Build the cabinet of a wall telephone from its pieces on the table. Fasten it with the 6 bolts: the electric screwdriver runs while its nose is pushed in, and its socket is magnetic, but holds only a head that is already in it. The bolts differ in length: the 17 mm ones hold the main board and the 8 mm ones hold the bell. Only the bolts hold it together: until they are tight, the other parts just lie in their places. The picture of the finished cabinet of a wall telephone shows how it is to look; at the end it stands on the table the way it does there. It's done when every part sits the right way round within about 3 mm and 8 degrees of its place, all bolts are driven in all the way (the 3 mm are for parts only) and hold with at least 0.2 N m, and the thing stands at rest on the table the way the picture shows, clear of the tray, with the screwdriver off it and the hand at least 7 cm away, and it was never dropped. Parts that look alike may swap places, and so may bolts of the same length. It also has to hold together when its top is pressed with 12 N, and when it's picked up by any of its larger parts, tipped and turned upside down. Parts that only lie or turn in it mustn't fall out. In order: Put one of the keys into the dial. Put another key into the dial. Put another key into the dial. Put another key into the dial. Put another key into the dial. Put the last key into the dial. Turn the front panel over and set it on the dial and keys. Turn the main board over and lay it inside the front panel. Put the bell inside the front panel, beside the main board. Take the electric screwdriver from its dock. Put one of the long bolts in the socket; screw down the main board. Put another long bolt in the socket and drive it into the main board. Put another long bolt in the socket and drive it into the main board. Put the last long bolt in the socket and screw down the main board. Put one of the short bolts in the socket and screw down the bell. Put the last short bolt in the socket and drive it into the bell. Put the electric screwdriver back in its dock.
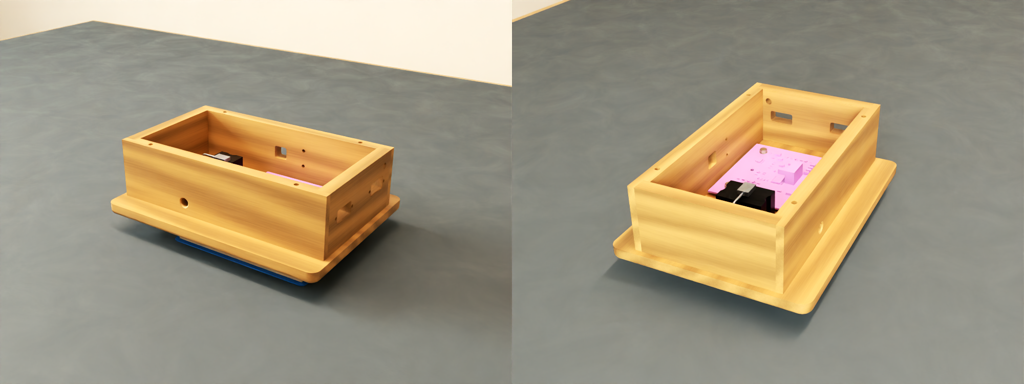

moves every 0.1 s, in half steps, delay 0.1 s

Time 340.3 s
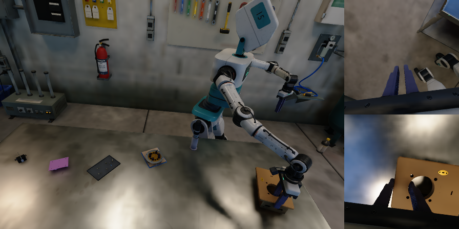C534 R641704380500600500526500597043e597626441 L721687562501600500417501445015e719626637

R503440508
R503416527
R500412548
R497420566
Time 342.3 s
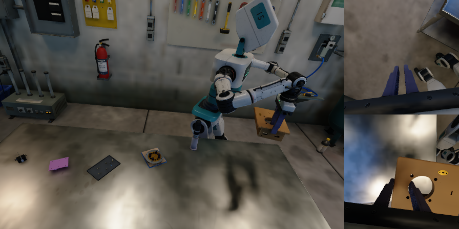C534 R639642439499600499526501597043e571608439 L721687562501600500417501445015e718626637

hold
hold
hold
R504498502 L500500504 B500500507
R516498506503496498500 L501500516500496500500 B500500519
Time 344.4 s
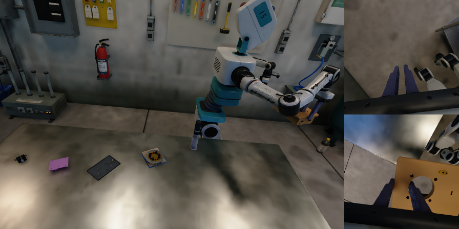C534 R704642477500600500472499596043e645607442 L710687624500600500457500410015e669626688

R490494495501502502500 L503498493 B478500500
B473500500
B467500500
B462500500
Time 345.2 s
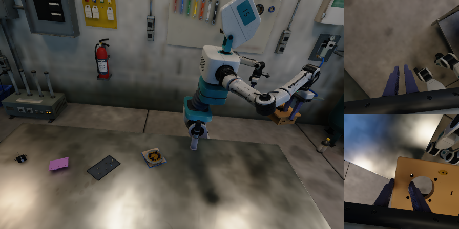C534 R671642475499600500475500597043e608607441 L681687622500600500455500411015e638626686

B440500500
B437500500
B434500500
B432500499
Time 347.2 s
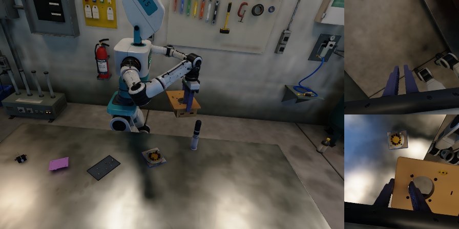C534 R529642474499600500475500597043e470607441 L540686621500600500455500411015e500626686

B463500500
B469500500
B474500500
B480500500
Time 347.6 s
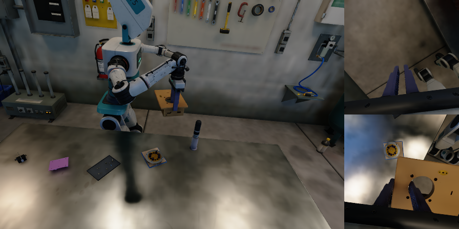C534 R513642474499600500475500597043e453607441 L523686621500600500455500411015e484626686

B486500500
B492500500
R501498502 B497500499
R497498499 L501500497500502500500 B500500495
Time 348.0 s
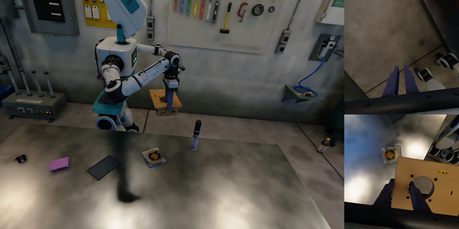C534 R506642474499600500475500597043e447607441 L517686621500600500455500411015e477626686

R491498494503502501500 L504500491 B500500489
R484498486503504501500 L506500484500504500500 B500500481
R478498481503506501500 L508500479502506499500 B500500473
R475498480503506501500 L508500476502508499500 B500500466
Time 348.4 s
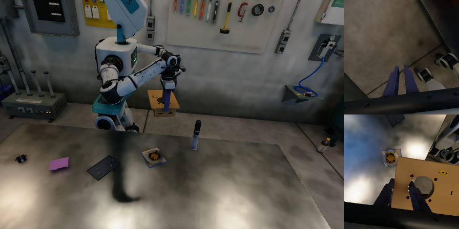C534 R501642470499600500480500598043e440607439 L519687616500600500451500413015e482626682

R476498482503508501500 L508500476500506500500 B499500460
R476496485503506501500 L507500477500506500500 B499500454
R476496485503506501500 L504500476500506500500 B500500448
R476498485503506501500 L504500476500506500500 B500500442
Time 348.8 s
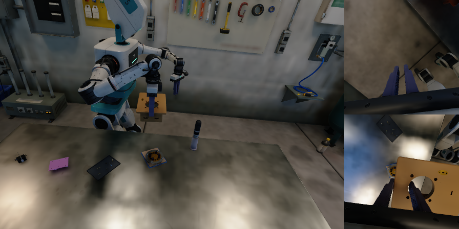C534 R479642454500600501499499600043e410607435 L525687594501600501435501424015e501627662

R478498488503506501500 L503500479500506500500 B500500437
R477496491 L500498481499504498500 B500500432
R480496494500504500500 L500498481499504498500 B500500428
R481498496500504500500 L499500484500504500500 B500500425
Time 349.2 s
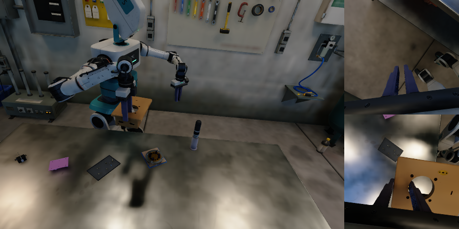C534 R449642440500600501522499597043e376607439 L526687566501600500419501442015e518627637

R483498496503504501500 L499500487500504500500 B500500423
R486496500504504500500 L498500489 B500500420
R488496500 L499500491499502498500 B500500418
R491498501502502499500 L497500492 B500500417
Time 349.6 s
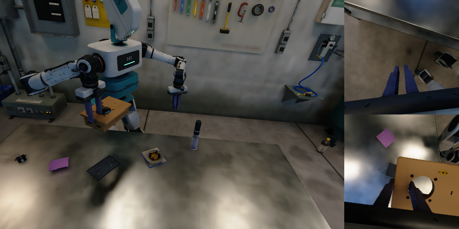C534 R412642434500600501548499588043e341607452 L520687535501600500406501465015e530627606

R494498502 L497498495500502500500 B500500417
B500500417
B500500418
R503496501 L501500502 B500500420
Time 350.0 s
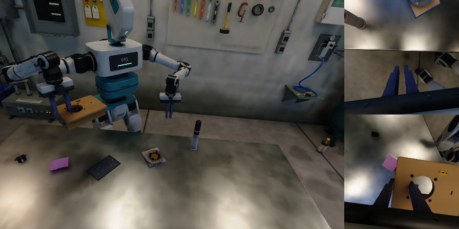C534 R380642437500600501567499575043e319607468 L508687511501600500401501488015e533627581

R506496501 L502500503498498501500 B500500423
R509498499502498499500 L506500506 B500500426
R512498497 L507500507500498500500 B500500429
R513498494502498499500 L508500509500498500500 B500500433
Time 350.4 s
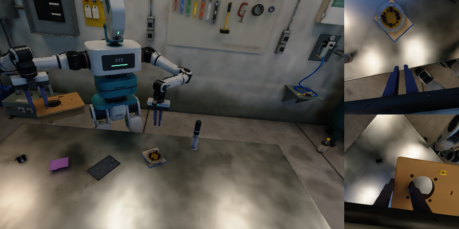C534 R346642449500600501583499555043e293607497 L488686487500600500401500514015e531627546

R515498493501496497500 L511500510500496500500 B500500437
R516496492501496497500 L514500510500496500500 B500500443
R520496490502496499500 L515500512500496500500 B500500448
R520498487502496499500 L518500513500494500500 B500500454
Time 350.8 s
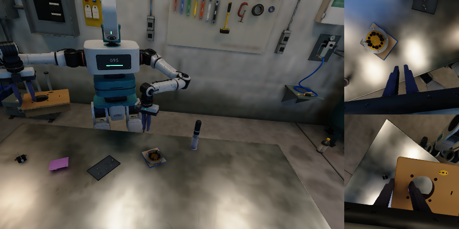C534 R327642461501600501591499541043e282607515 L473686476500600500404500529015e526627527

R522498486499494498500 L518500513500494500500 B500500461
R524496485499494498500 L518500513500494500500 B500500468
R525496484501494497500 L520500513500494500500 B500500475
R524498482501494497500 L522502512500494500500 B500500482
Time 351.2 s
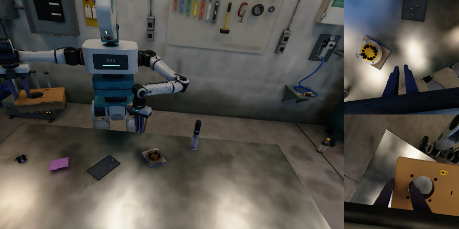C534 R319642467500600500594500535043e279607523 L466686471501600500407501536015e524627519

R524498482501494497500 L523500514500494500500 B500500489
R526498481502494499500 L523500514500494500500
R524498482502494499500 L522500512500494500500
R519496485 L517500508
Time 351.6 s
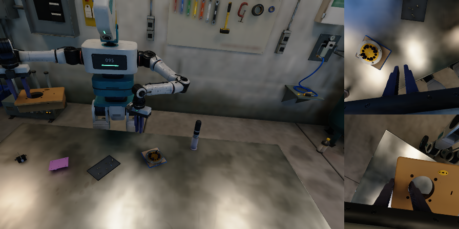C534 R320642466500600501593499536043e280607521 L467686472501600500406501535015e526627520

R510496494501498497500 L509500506500498500500
hold
L501500502
R502498499
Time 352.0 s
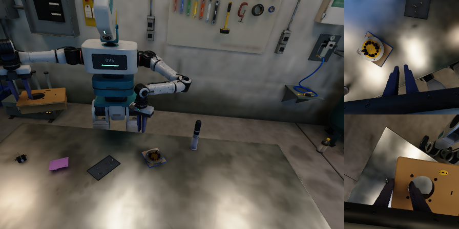C534 R323642464500600501593499538043e282607518 L470687473501600499405501533015e528627522

hold
hold
hold
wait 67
R511500502500502493500 L498490501502496503540
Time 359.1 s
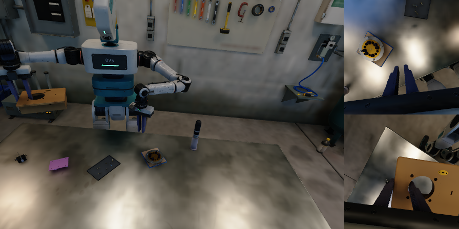C534 R323642464500600501593499538043e282607518 L470687473501600499405501533015e528627522

R533506507502504485500 L494472502504490510540
R560514509504506473500 L487462501505478518540
R585520510504508462500 L478464502509466530540
R599522513504510455500 L471470502515458538540
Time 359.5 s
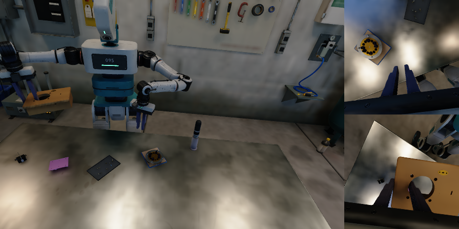C534 R335645465518598502593482533043e281609519 L467680474487599503402486517040e530626524

R604520514504512455500 L471470502517454541540
R604518514506512454500 L471468502517454541540
R603518513505512452500 L472466501519456540540
R602516511505510452500 L471466499522458538529
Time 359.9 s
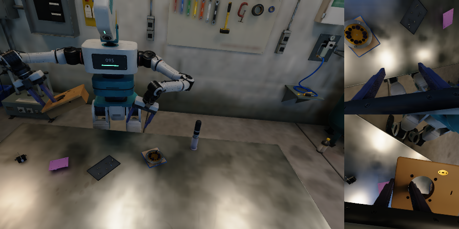C534 R357650468550587501584451524043e279612524 L461673474456589506412457480119e534628531

R602514511506510454500 L471466499525460539500
R599514510508510452500 L471466499529462541500
R597514511508508452500 L471464502533464541500
R596512512509508454500 L471464502535468540500
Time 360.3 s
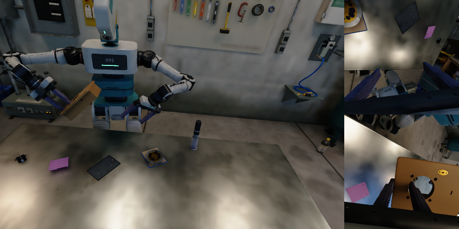C534 R376653470573568501567428516043e278614526 L455666474432573506434444450128e536631535

R597512514510506453500e507522486 L472466501536472538500e505512518
R595512515510506453500 L474464500539474539500
R593512512509506454500 L476462499542476540500
R587512513510506456500 L476462499544480539500
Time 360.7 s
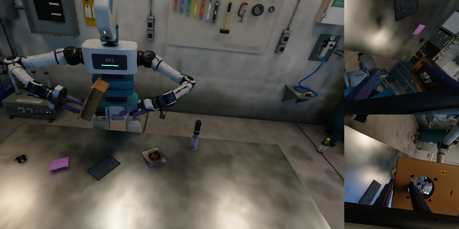C534 R400657473594535501535407506043e281622522 L449657475411545508468450419128e536635539

R579510509510506460500 L478462500545484540500
R566508507507504467500e532584491 L478460500546486539500
R550506508505504475500e531580504 L479460501546488539500
R532502506504504483500 L476462503546490539500e484540512
